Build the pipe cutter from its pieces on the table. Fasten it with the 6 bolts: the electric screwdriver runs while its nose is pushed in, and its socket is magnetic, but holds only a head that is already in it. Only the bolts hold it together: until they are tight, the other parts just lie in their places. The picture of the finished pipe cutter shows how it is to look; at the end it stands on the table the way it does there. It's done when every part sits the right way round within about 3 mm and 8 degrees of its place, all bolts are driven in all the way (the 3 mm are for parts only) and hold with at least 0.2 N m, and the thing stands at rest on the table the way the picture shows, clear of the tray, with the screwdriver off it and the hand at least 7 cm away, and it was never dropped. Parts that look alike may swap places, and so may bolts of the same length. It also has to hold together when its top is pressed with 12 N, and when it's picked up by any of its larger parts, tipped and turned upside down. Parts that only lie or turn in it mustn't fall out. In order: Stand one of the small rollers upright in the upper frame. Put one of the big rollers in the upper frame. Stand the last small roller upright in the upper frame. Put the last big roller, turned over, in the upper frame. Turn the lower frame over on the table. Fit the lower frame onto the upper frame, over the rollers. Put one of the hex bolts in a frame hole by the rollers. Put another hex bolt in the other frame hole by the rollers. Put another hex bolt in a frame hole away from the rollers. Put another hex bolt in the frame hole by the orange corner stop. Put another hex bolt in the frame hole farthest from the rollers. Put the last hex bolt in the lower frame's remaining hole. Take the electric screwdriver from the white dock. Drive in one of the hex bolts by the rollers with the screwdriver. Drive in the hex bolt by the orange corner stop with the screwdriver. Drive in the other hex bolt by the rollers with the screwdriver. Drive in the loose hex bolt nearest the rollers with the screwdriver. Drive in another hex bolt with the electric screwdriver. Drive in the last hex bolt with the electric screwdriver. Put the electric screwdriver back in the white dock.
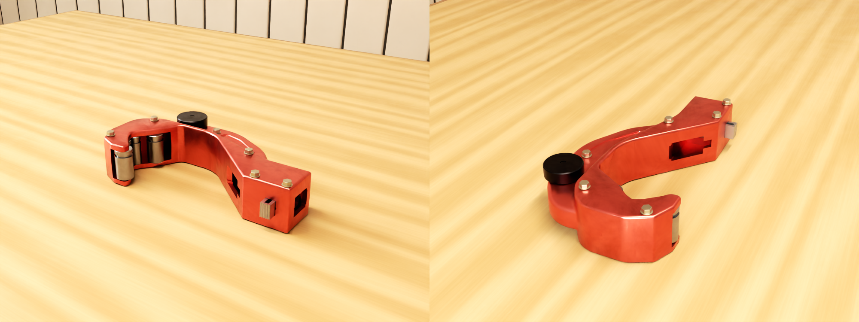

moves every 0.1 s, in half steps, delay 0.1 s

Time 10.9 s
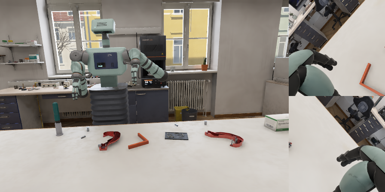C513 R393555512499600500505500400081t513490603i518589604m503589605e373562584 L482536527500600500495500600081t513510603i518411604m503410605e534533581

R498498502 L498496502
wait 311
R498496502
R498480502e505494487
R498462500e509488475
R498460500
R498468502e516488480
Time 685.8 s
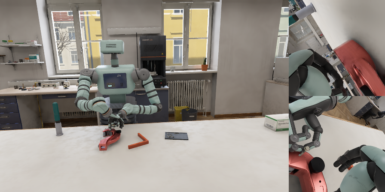C513 R450606504500600499584500554056t513505604i518573605m503574605e385573543 L444611518505533406600496505000t515466590i516454591m506463557e524603601

hold
Li500501500
Lt500501500i500499500
hold
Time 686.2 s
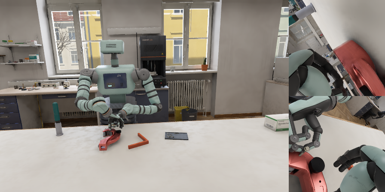C513 R450606504500600499584500554056t513505604i518573605m503574605e385573543 L445611518505533406600496504000t515466590i516454591m506463557e524603601

Lt500502500i500498500
Lt500502500m500500502
Lt500502500m500501503
L498500502m500501503
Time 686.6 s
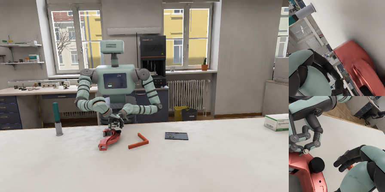C513 R450606504500600499584500554056t513505604i518573605m503574605e385573543 L445611518505533406600496504000t515467590i516453591m506463557e524603601

L498502502t500501500m500500503
L498504502m500500503
L498504502t500501500
L498504502
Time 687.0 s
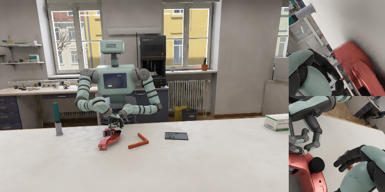C513 R450606504500600499584500554056t513505604i518573605m503574605e385573543 L444612518505533406600497504000t515468590i516452592m506463561e523603602

L498504502t500502500i500499500
L500502502t500506500i499494500
hold
L500498500
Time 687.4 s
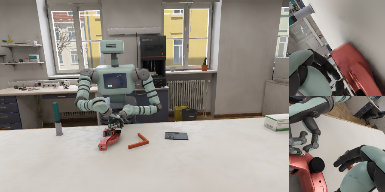C513 R450606504500600499584500554056t513505604i518573605m503574605e385573543 L444613518505533406600497504001t515470590i516451592m506464562e523603602

hold
hold
hold
L499494508
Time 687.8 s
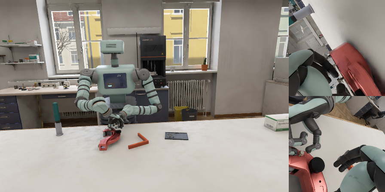C513 R450606504500600499584500554056t513505604i518573605m503574605e385573543 L444613518505533406600496504007t515475590i515446592m506464562e523603602

L498492518
L499480524
L499464524
L498462518
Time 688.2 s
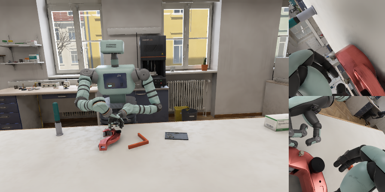C513 R450606504500600499584500554056t513505604i518573605m503574605e385573543 L444610522505533406600496504007t515475590i515446592m506464562e523603604

L497470512
L497480506
hold
L498496502
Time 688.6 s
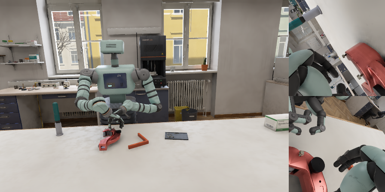C513 R450606504500600499584500554056t513505604i518573605m503574605e385573543 L444605524505534406600496504007t515475590i515446592m506464562e524603604

hold
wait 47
L498490502i500501500
L496474504502502500500t500495498i501505498m499500499
L495474507508508499500t501490496i502510495m500500498
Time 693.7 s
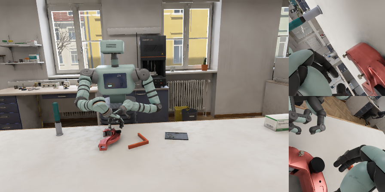C513 R450606504500600499584500554056t513505604i518573605m503574605e385573543 L444605524505533406600496504007t515475590i515446592m506464562e523603604

L495492507518518498500t502484493i503514492m500500497
L493508509524526497500t501487494i502511494m500500497
L491518511524528497500t501493498i501505499m500500497
L491520513526528497500t499506503i499494505m500500502
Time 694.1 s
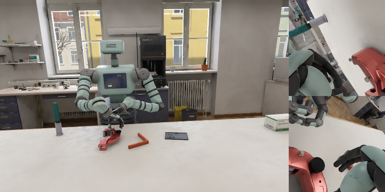C513 R450606504500600499584500554056t513505604i518573605m503574605e385573543 L442603525495544410600495492000t516465587i517456587m506464559e529599594

L494516515526530497500t499507503i498494504m500500504
L500508516526530495500e539444433
L506504517525528491500
L508500517525528489500
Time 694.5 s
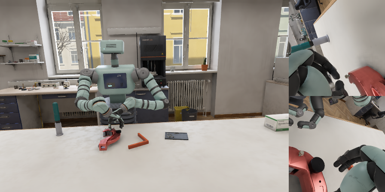C513 R450606504500600499584500554056t513505604i518573605m503574605e385573543 L441607529478560423595496470001t515470590i515450591m505464562e538589582

L510496517525530489500
L514496519525530489500
L520496518525528489500
L526496517523528487500
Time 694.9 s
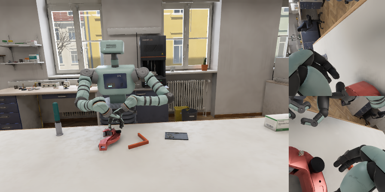C513 R450606504500600499584500554056t513505604i518573605m503574605e385573543 L443608533469574440586496450003t515472590i515450592m505464562e544573569

L532494519520528484500
L538494518520528482500
L540496516520530484500
L540496514520530484500
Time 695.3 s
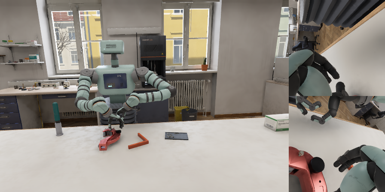C513 R450606504500600499584500554056t513505604i518573605m503574605e385573543 L450608537468585459574495433003t515472590i515450592m505464562e547560562

L544496513520528482500
L551496508518528478500
L557498504515528476500
L560496499514528478500
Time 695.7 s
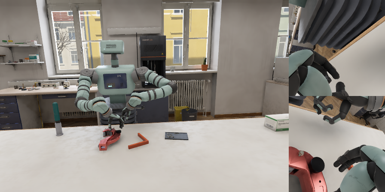C513 R450606504500600499584500554056t513505604i518573605m503574605e385573543 L460608540473594478557497418003t515472590i515450592m505464562e548553559

L562496499514528478500
L564498495513528476500
L567500490511528475500
L569500484509528473500
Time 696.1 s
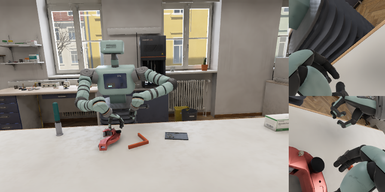C513 R450606504500600499584500554056t513505604i518573605m503574605e385573543 L475608540485599492538498408003t515472590i515450592m505464562e547546556

L572500480507528473500
L574500476505530473500
L572500474505530473500
L571502470503528473500
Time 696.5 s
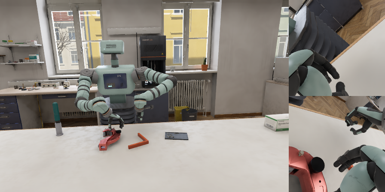C513 R450606504500600499584500554056t513505604i518573605m503574605e385573543 L491609536503600499517498402003t515472590i515450592m505464562e545541554

L576506461501528472500
L577510455499528472500
L573518450497528472500
L569522450497528472500
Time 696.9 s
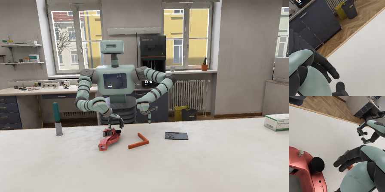C513 R450606504500600499584500554056t513505604i518573605m503574605e385573543 L508611527521598498496499400003t515472590i515450592m505464562e542538551

L565522450497528474500
L556518458496524478500
L537512472496516484500
L520504484497510488500
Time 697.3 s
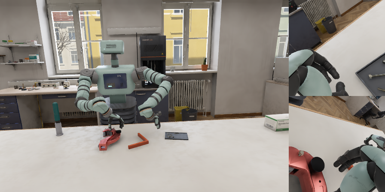C513 R450606504500600499584500554056t513505604i518573605m503574605e385573543 L523616516536593491477500403003t515472590i515450592m505464562e538542548

L508500495
hold
hold
hold
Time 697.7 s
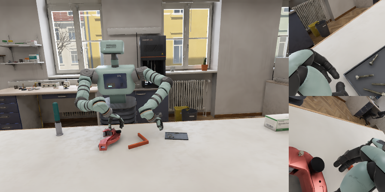C513 R450606504500600499584500554056t513505604i518573605m503574605e385573543 L526617514540591489473500404003t515472590i515450592m505464562e537543548

hold
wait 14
L510502501
L530510499500502500500
L546522499
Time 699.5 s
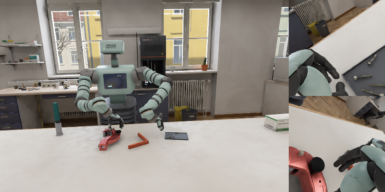C513 R450606504500600499584500554056t513505604i518573605m503574605e385573543 L527618514540591488472500404003t515472590i515450592m505464562e537543548

L550532498500502500500
L538534500500502500500
L516526500
L502516502
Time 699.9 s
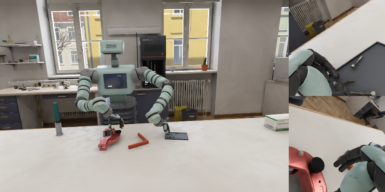C513 R450606504500600499584500554056t513505604i518573605m503574605e385573543 L537625513540591489471501404003t515472590i515450592m505464562e540549551

L498506502
L500500502
hold
L500500502t499500501
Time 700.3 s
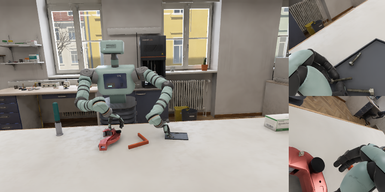C513 R450606504500600499584500554056t513505604i518573605m503574605e385573543 L537627513540591488471500404003t515471590i515450592m505464562e539551551

Lt499498501i500502500
Lt499497499i500502499
Lt500495498i501504498m500500497
Lt500494497i501505497
hold
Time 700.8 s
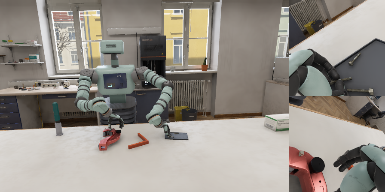C513 R450606504500600499584500554056t513505604i518573605m503574605e385573543 L537627513540591488471500404000t516468589i516452590m505464561e539551551

Li500503499m500500497
Lt499497499
Li500503499m500500497
Lm500500497
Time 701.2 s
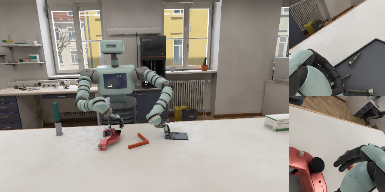C513 R450606504500600499584500554056t513505604i518573605m503574605e385573543 L537627513540591488471500404000t516466589i516454590m506463557e539551551

Li501504499
Lt500496499m500500498
Lm500500498
Lm500499498
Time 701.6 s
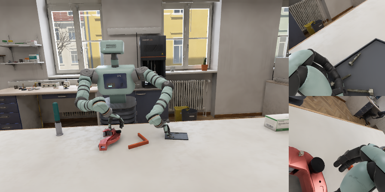C513 R450606504500600499584500554056t513505604i518573605m503574605e385573543 L537627513540591488471500404000t516466589i516454590m506463555e539551551

Li500504498
Lt499496498
hold
L498496502t499497499i500503499
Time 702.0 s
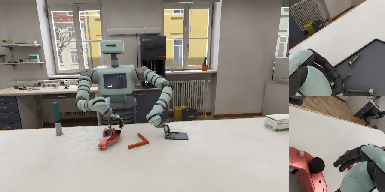C513 R450606504500600499584500554056t513505604i518573605m503574605e385573543 L537627513540591488471500404000t516466589i516454590m506462553e539551551

L498490502t499498499i500502499
L500484502
L500478502i500501499m500500501
L498478502t500499499
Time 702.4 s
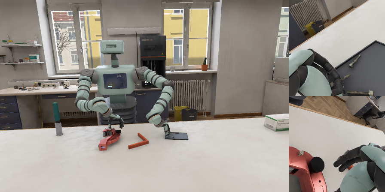C513 R450606504500600499584500554056t513505604i518573605m503574605e385573543 L537625513540591488471500404000t515466590i516454591m506462553e540550551

L498480502m500500502
L498486502i500502500
Lm500500502
hold
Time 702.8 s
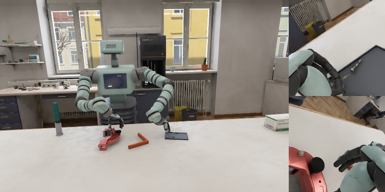C513 R450606504500600499584500554056t513505604i518573605m503574605e385573543 L537622513540591488471500404000t515466589i516454591m506463555e541547551

hold
Lm500501501
Lt501498500
hold
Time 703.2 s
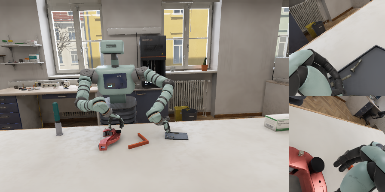C513 R450606504500600499584500554056t513505604i518573605m503574605e385573543 L537622513540591488471500404000t515467589i516454591m506463556e541547551

Lm500500501
hold
hold
hold
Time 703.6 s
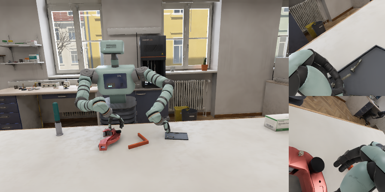C513 R450606504500600499584500554056t513505604i518573605m503574605e385573543 L537622513540591488471500404000t515466590i516454591m506463557e541547551

hold
hold
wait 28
L498488502
L498470502
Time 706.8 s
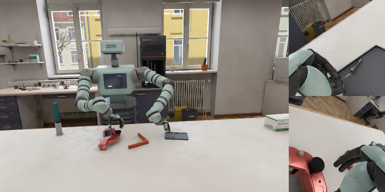C513 R450606504500600499584500554056t513505604i518573605m503574605e385573543 L537622513540591488471500404000t515466590i516454591m506463557e541547551

L496460502
L496464504
L498474502
hold
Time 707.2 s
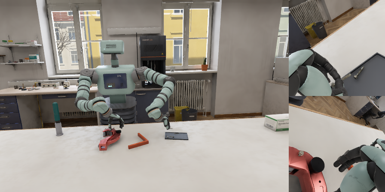C513 R450606504500600499584500554056t513505604i518573605m503574605e385573543 L537615513540591488471500404000t515466590i516454591m506463557e542542551

hold
L498496502
hold
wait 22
Re500492496
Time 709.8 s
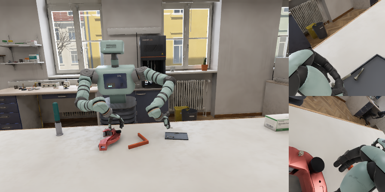C513 R450606504500600499584500554056t513505604i518573605m503574605e385573543 L537615513540591488471500404000t515466590i516454591m506463557e543542551

Re487478487
Re473464477
Re469454471
R498496502e473448471
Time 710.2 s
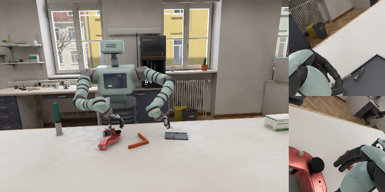C513 R450606504500600499584501555056t513505604i518573605m503574605e381569540 L537615513540591488471500404000t515466590i516454591m506463557e542542551

Re479446474
Re485444477
Re492442479
Re496452484
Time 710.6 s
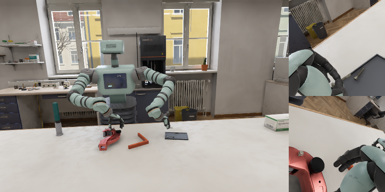C513 R451606504500600499584501555056t513505604i518573605m503574605e376557534 L537615513540591488471500404000t515466590i516454591m506463557e543542551

R496498500
hold
hold
hold
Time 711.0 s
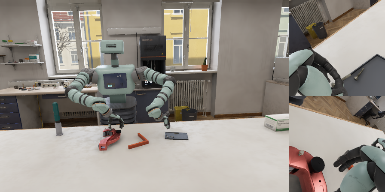C513 R450606504500600499584500554056t513505604i518573605m503574605e375551532 L537615513540591488471500404000t515466590i516454591m506463557e542542551

hold
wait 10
R492492505500506500500
R477482507500514500500
R461474510500522500500
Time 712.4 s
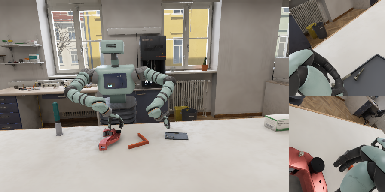C513 R449605504500600499586500552056t513505604i518573605m503574605e374551532 L537615513540591488471500404000t515466590i516454591m506463557e542542551

R449468516500530500500
R444464518500534500500
R442462519502534500500e419466517
R443458516502534500500
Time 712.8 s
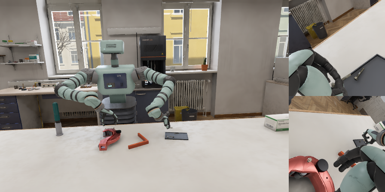C513 R438599507500600498595501531056t513505604i518573605m503574605e357547534 L537614513540591488471500404000t515466590i516454591m506463557e543542551

R443456514502536500500
R443454514502536500500
R443458514500534500500
R443462514500534500500
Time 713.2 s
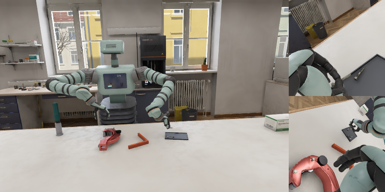C513 R426589510500600499600500504056t513505604i518573605m503574605e341538540 L537615513540591488471500404000t515466590i516454591m506463557e543542551

R443464514502534500500
R445464514502534500500
R443462516500536500500
R441460517500536500500
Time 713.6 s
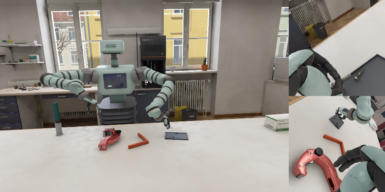C513 R414582512500600499597500477056t513505604i518573605m503574605e328529549 L537614513540591488471500404000t515466590i516454591m506463557e542542551

R441460515502534500500
R443460510502534500500
R445462510500534502500
R445462512500534502500
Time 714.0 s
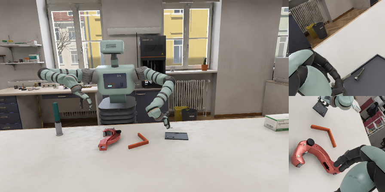C513 R401573515500600499588499452056t513505604i518573605m503574605e318521561 L537614513540591488471500404000t515466590i516454591m506463557e542542551

R443460514502534500500
R441458517502536500500
R442458519500536500500
R444460518500534502500
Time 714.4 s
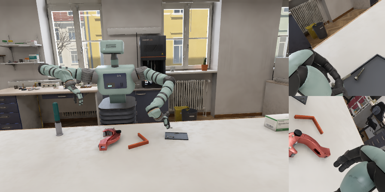C513 R388565518500600499572499430056t513505604i518573605m503574605e312513575 L537614513540591488471500404000t515466590i516454591m506463557e542542551

R445460514500534502500
R445458512500534500500
R447458512500532500500
R455464511500528502500
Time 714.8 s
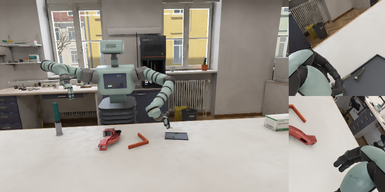C513 R376556521500600499551499414056t513505604i518573605m503574605e309507589 L537614513540591488471500404000t515466590i516454591m506463557e542542551

R469472510502522500500
R483482508502512500500
hold
R498496502
